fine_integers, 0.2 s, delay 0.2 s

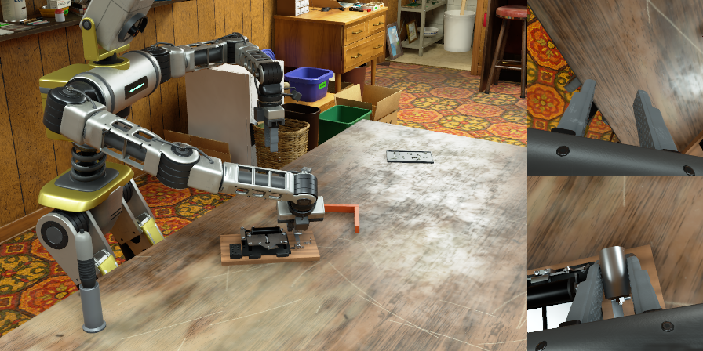R 532 2 42, -25 59 -77, 92 39 0, 26. L 380 263 154, 0 0 -100, 58 -82 0, 41. Base. Camera 986 -1554 853, -30 87 -38, 95 32 -2
53244,217,4238,-13859,-20985,-5045,2607,37971,26305,15386,29926,9550,30,4076,0,0,0

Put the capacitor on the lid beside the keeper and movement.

53220,200,3564,-13830,-20952,-5075,45,37971,26298,15388,29926,9549,29,4076,3,-3,-3
